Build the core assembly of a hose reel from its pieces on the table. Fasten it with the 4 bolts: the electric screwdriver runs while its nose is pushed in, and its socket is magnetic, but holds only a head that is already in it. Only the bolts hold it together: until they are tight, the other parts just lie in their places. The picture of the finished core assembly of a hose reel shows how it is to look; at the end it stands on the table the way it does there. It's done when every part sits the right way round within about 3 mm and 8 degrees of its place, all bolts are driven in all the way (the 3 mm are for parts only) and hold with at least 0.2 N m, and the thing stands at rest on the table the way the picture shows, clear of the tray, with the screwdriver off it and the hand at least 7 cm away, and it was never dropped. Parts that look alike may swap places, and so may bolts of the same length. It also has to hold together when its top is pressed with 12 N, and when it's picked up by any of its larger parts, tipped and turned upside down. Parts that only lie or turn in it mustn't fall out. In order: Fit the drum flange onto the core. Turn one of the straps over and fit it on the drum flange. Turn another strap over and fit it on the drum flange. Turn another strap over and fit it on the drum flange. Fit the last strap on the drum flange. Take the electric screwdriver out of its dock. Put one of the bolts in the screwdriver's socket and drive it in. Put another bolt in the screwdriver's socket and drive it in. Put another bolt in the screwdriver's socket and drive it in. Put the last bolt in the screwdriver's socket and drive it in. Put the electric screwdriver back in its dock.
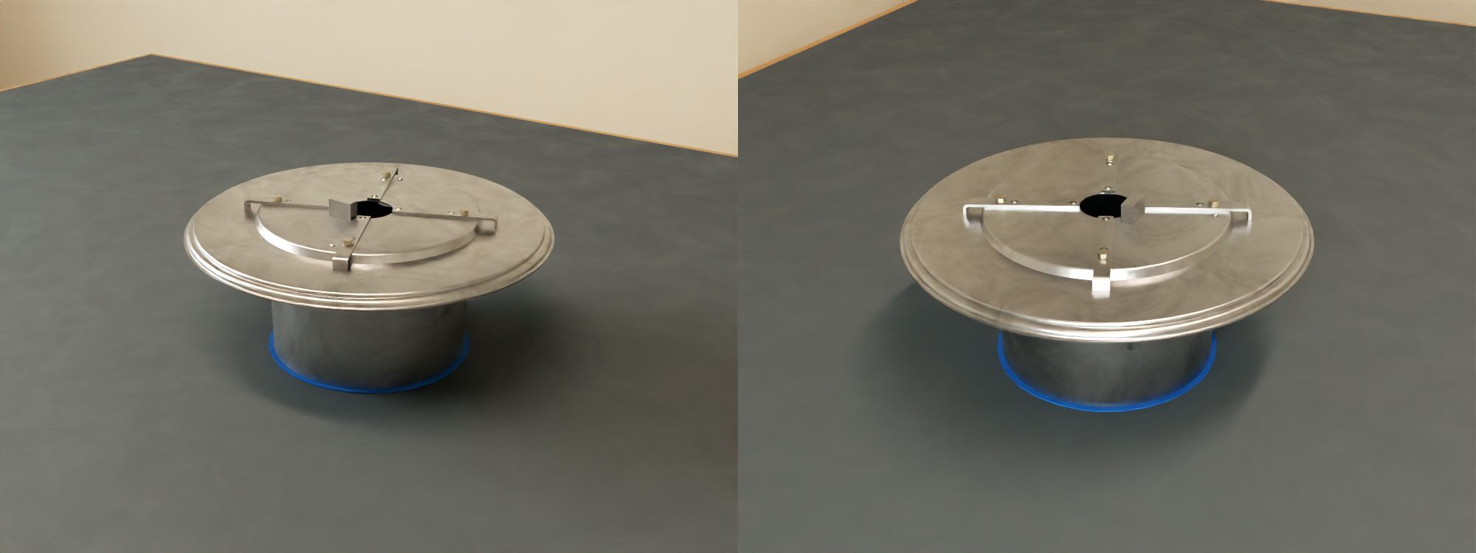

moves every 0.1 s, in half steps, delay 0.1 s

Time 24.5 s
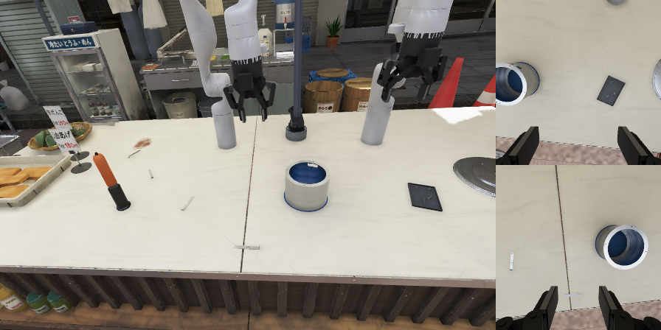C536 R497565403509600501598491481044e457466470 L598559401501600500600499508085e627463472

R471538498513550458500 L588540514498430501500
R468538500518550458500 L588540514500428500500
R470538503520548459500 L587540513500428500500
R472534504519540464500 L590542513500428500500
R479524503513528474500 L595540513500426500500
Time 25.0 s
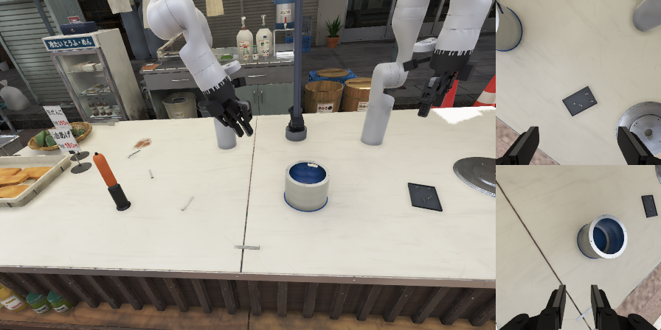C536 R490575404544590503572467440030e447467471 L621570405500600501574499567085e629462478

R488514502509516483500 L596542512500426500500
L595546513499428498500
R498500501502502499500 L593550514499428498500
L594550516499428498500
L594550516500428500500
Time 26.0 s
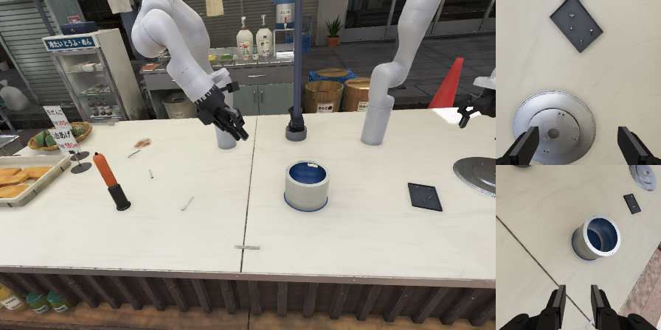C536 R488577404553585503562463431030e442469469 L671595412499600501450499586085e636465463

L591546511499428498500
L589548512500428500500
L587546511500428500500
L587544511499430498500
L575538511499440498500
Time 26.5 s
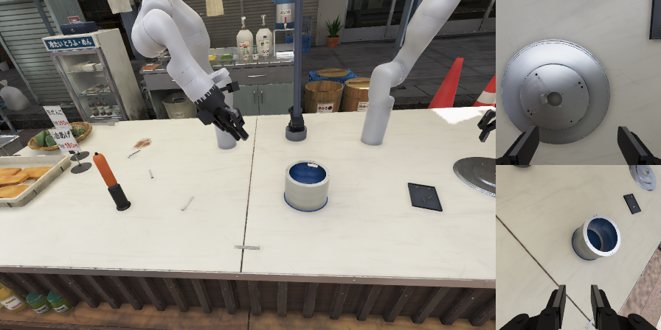C536 R488577404553585503562463431030e442469469 L695608415499600500407499536085e647471447

L557526507499458498500
L534512504499476498500e515514478
L513506502
hold
L499500498
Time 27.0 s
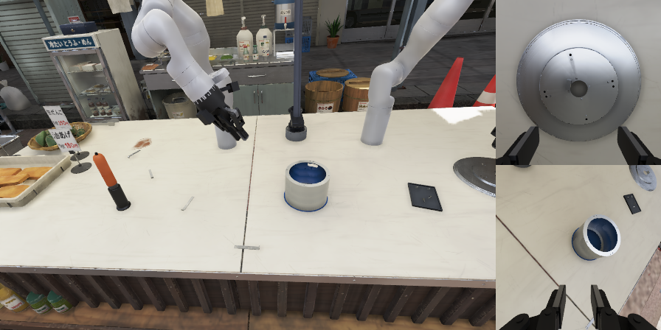C536 R488577404553585503562463431030e442469469 L705613417499600500400499508085e654477438

L500498500500500500500
hold
hold
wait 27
L500502500500500500460
L502510492500504500460
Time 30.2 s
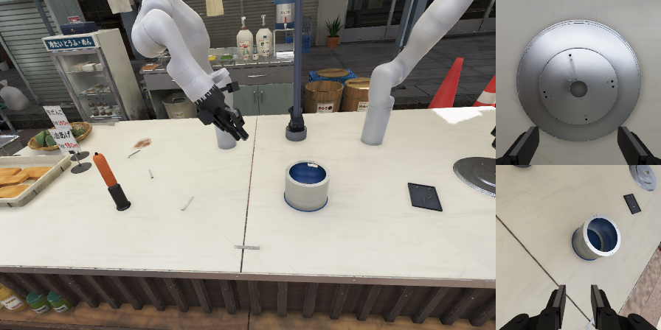C536 R488577404553585503562463431030e442469469 L705613417499600500400499509085e654477438

L506522483500508500460
L511540471500516500500
L516554463500520500464
L514560467500518500500
L510554476499512498500
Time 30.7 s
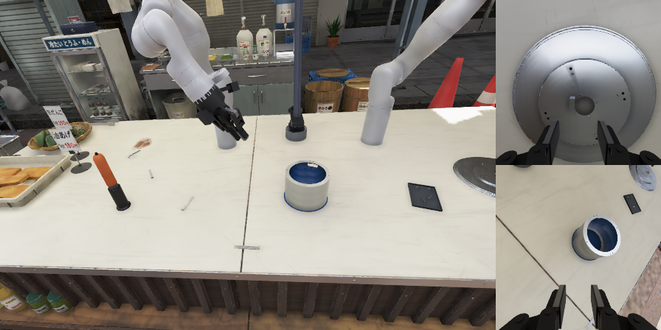C536 R488577404553585503562463431030e442469469 L708622410499600500402499520046e660482432

L505544488
L502530495
L502518499
L500510500
hold
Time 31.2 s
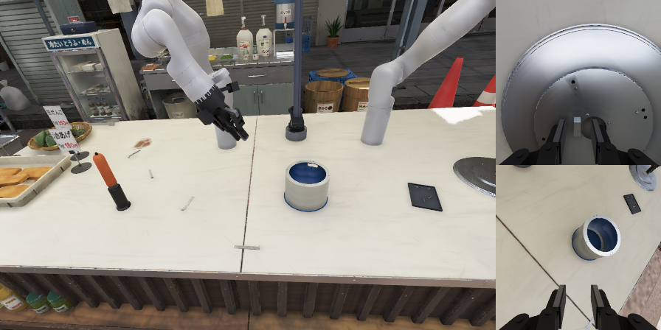C536 R488577404553585503562463431030e442469469 L709631407500600500403500524030e665488427

L498502501
hold
L500500500500502500470
hold
hold
hold
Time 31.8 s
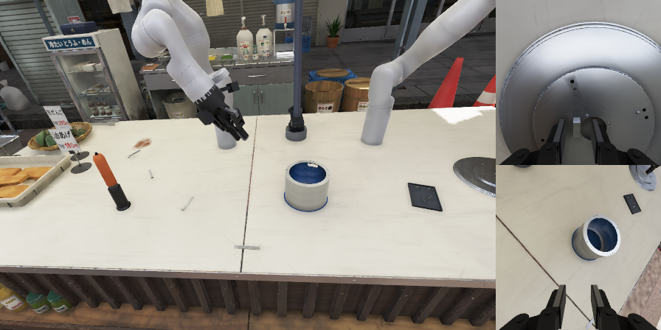C536 R488577404553585503562463431030e442469469 L709632408500600500403500525022e666488427

L497500499
hold
hold
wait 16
L500494500
L498486501
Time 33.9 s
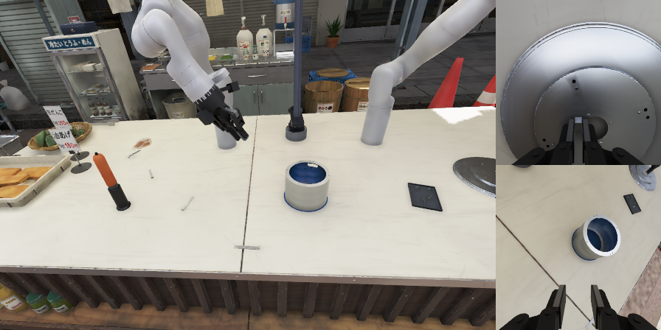C536 R488577404553585503562463431030e442469469 L709631408500600500403500525007e666488427

L496470500
L492456498500502500500
L473456497501508502500
L452462497501516502500
L432470497500524500500
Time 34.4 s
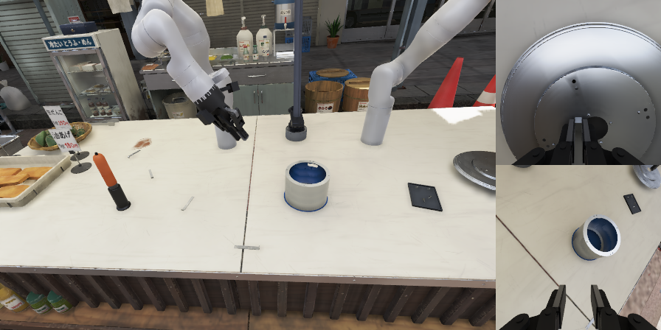C536 R488577404553585503562463431030e442469469 L705623407499600500404499529007e661484430

L423472493499528498500e444468523
L414476494501528502500
L412476495501528502500
L415478495500530500500
L412480495501530502500
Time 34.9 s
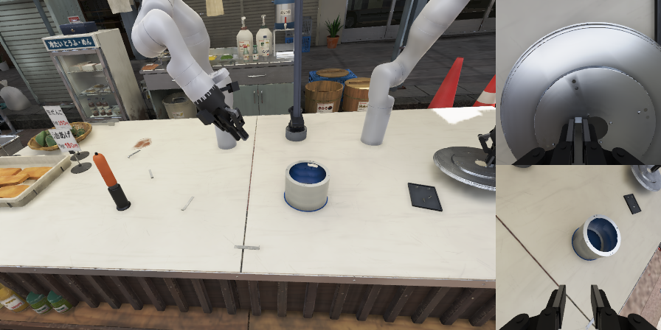C536 R488577404553585503562464431030e442469469 L683617406500600499415500552007e647475437

L412480495501528502500
L413478492501528502500
L410476491501530502500
L408476492501530502500
L409476494500530500500
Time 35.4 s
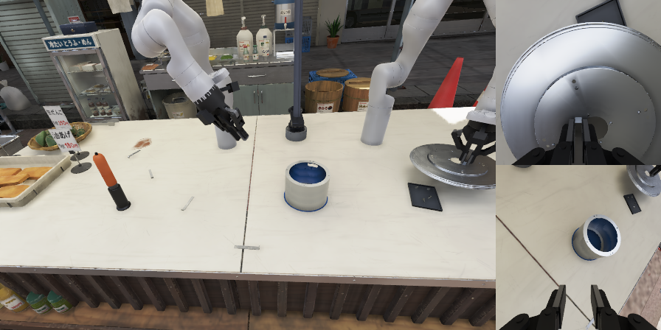C536 R488577404553585503562464431030e442469469 L660612404499600500432500574007e636470446

L413478496500528500500
L413476496500528500500
L412476495501530502500
L410478496501530502500
L413480496500530500500
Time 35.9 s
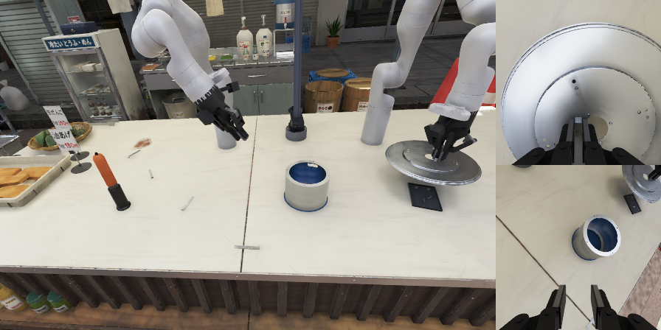C536 R488577404553585503562464431030e442469469 L636606403500600499455500589007e628467454

L412480499500530500500e472496516
L412480499500528500500
L413480501501528502500
L412480499501530502500
L411480493500530500500
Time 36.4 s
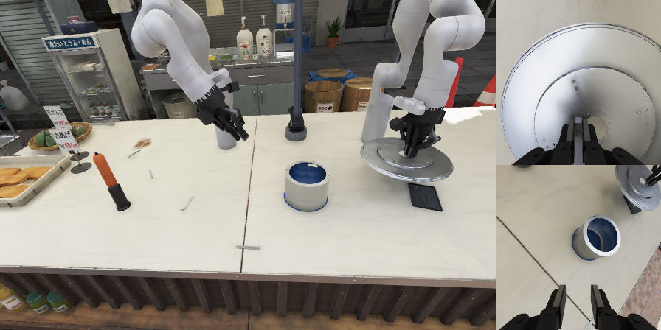C536 R488577404553585503562464431030e442469469 L613601403500600500480500598007e622466458

L410482491502530499500
L411488493500530500500
L410492496501528502500
L409494498501528502500
L408494497500530500500
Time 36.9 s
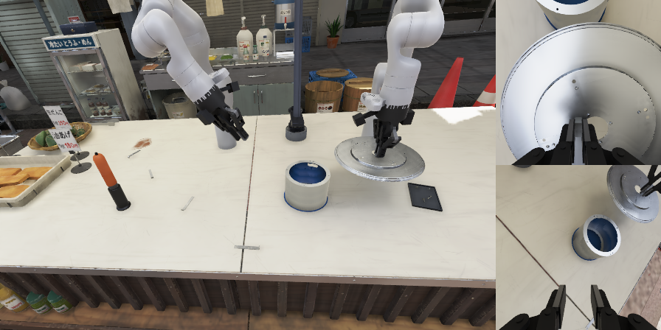C536 R488577404553585503562464431030e442469469 L589598401500600500508500600007e616467456

L408496497500530500500
L408498497500528500500
L410498491500528500500
L413496489500530500500
L413498489500530500500
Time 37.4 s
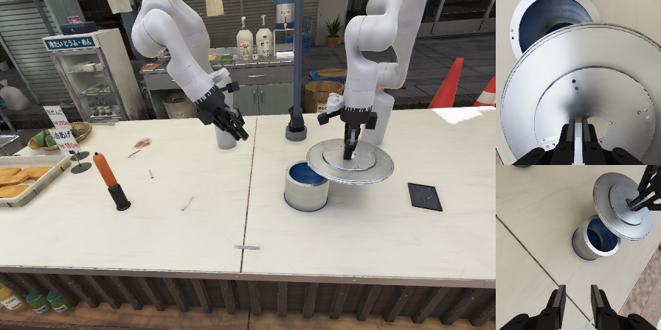C536 R488577404553585503562464431030e442469469 L564598399500600500534500594007e607471449

L414498494500530500500e453522478
L410496496500530500500
L411496497500528500500
L421504499500526500500
L435514498500524500500
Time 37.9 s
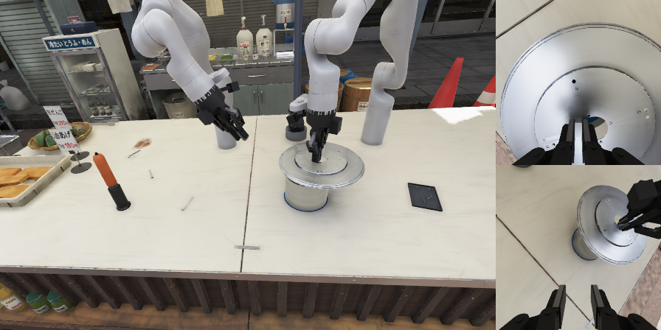C536 R488577404553585503562464431030e442469469 L541597398501600500559500581007e594477443

L459522496499518503500
L478526498501510502500
L492528502
L499524503
L500516504
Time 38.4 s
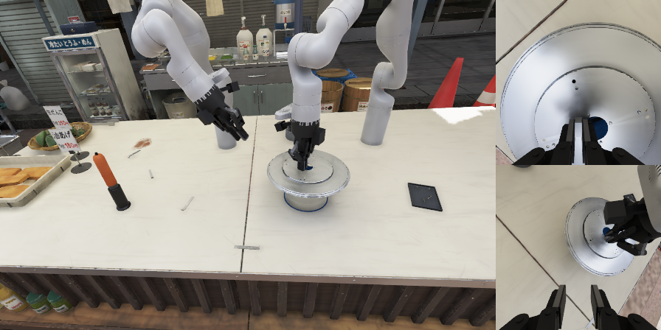C536 R488577404553585503562463431030e442469469 L533604398500600500567500574007e587483438

L501510502
L500504500
hold
hold
L500496500499502498500
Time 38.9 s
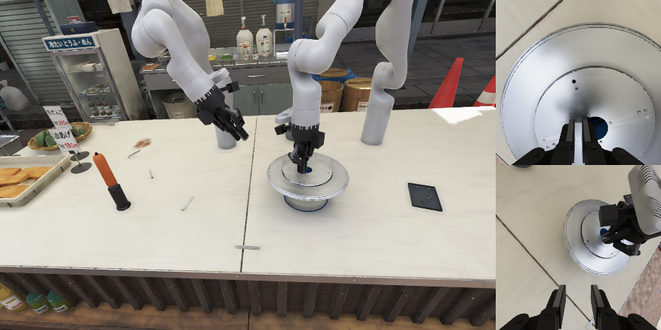C536 R488577404553585503562463431030e442469469 L533607398500600500567500574007e587483437

hold
hold
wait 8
L502500499
L503504498
L505510497
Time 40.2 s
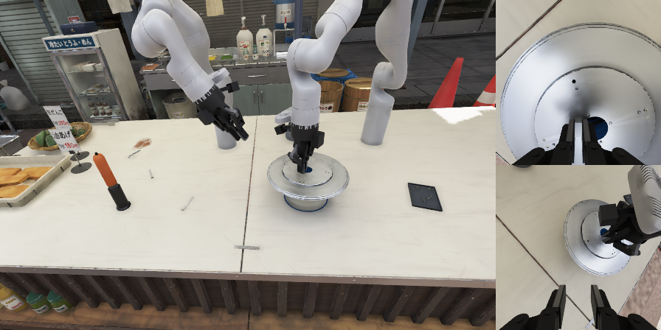C536 R488577404553585503562463431030e442469469 L533606398500600499568500573007e586483437

L503510498
L502508499
L500506500
L500508500
hold
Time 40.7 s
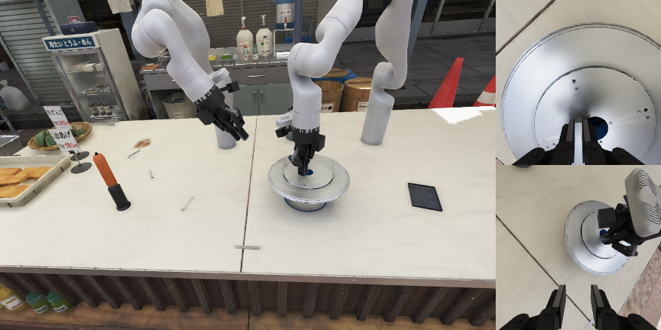C536 R488577404553585503562463431030e442469469 L533609398501600500568500573007e586484436

hold
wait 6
Le512504484
hold
hold
hold
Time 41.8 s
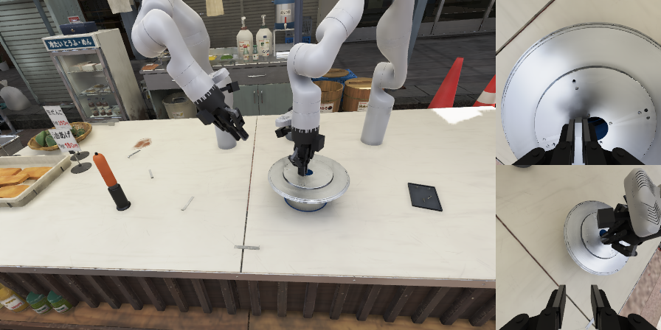C536 R488577404553585503562463431030e442469469 L533609398501600500568500573007e587485434

hold
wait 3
L502508499500500500523
hold
hold
hold
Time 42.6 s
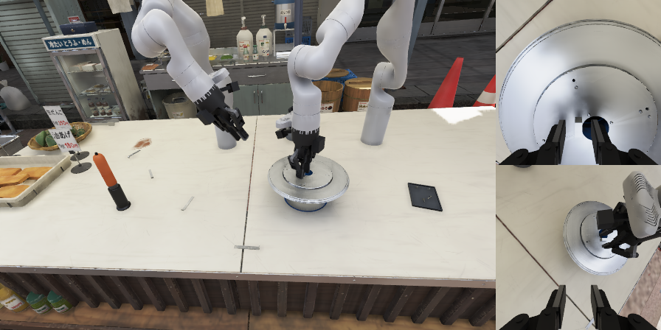C536 R488577404553585503562463431030e442469469 L534610398501600500568499573031e587485434

hold
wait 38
R500502500500500500492
R500504496505510502500 L500492500
R501510490513522502500 L501482502
R504516482519534505500e520502479 L503472501499498503500
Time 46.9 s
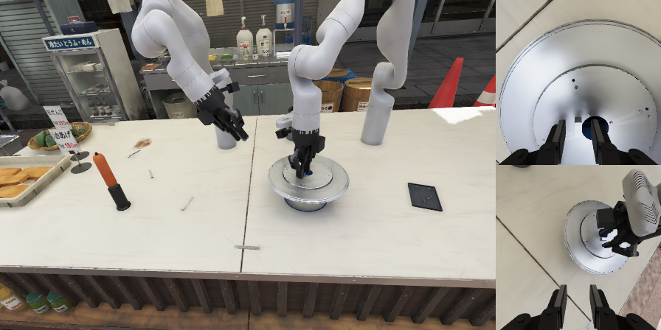C536 R488577404553585502560465429020e442469468 L534609398501600500568500573031e587485434

R507522475526544509500e540502473 L507468501499496503500
R508524473526550510500e550502470 L512464500499494503500
R507524471526552510500e554504470 L523466501502492503500
R506524474526554510500e558504472 L538470499501488506500
R506524474526556510500e562506472 L549474498502484508500
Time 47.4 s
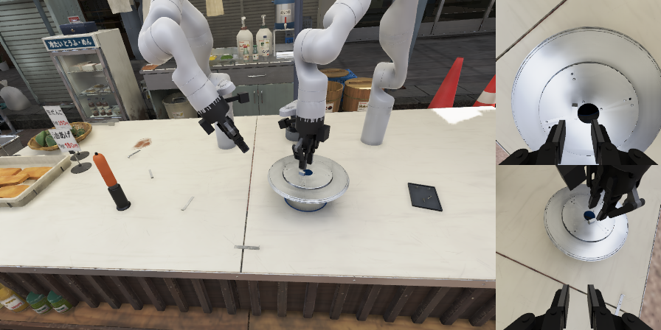C536 R489583397548588502528487405022e452470461 L536601398498600499565501576031e593480438

R505524472526556510500e565508473 L553476500503482510500
R505524472525556511500e567512472 L563478497503482510500
R503524473525558511500e571514471 L567480497503482510492
R504524475522556511500e570518474 L564480496502482508500
R504520475519552510500 L557482495502484508500
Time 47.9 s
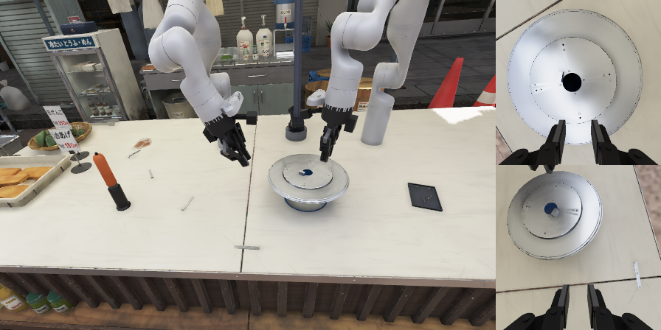C536 R491589390540592502476512404022e469473452 L552595397490599500552505585029e608473444

R503520477518548508500 L551484497502486508500
R502522478517548509500 L550484495504486507500
R503522477517548509500e535516480 L551482497504486507500
R506522478516548507500 L555482496504486507500
R504522479516548507500 L555480496505486509500
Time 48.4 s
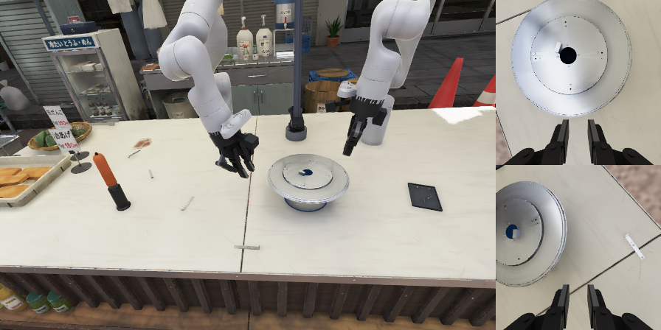C536 R492595383533594501435524428022e480477446 L566590396483598501539506592023e618469450

R503522477514548508500 L555480496505484509500
R503520477514550508500 L553482493504484507500
R502522476514550508500 L556486494504486507500
R502520476512550509500e539524480 L555488492505486509500
R504520479512550509500 L555486492505486509500
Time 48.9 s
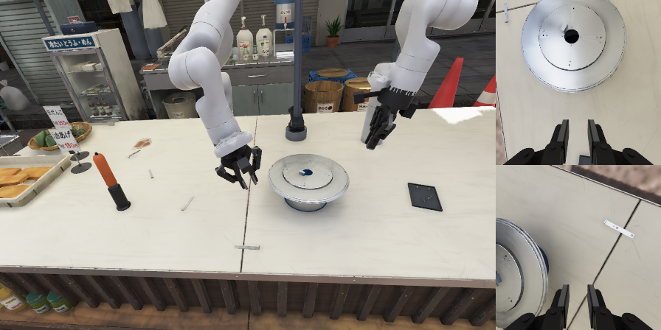C536 R492601376527596501409526468022e488483441 L581585395475597502526505596023e626466456

R506518478511550508500 L553484496506486506500
R506520478511550508500 L552484498506486506500
R506522478511550508500 L550482499506488506500
R504520479509548508500 L543486499506490506500
R502518478508548507500e538530486 L529490498503494505500
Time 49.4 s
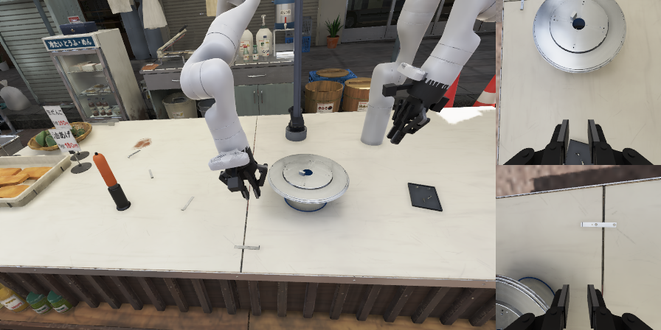C536 R493606370520598501403520516022e497490436 L595581394469595502513502599023e631465460

R503518477508550507500 L520494498502494503500
R503520477507550508500 L518494499503494501500
R504520479507548508500 L511496499
R504520479507548508500
R503518477506548506500
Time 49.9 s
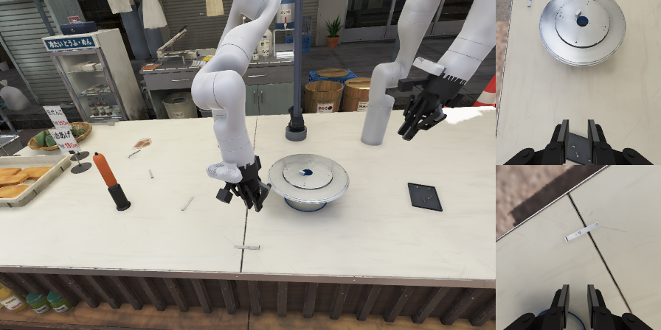C536 R494611365514599501420511559022e506498432 L601579394466594503508500600023e633465461

R506520478506548506500
R504520479504548507500
R507520480504548507500
R507518480502546508500e531538490
R505520481504546507500
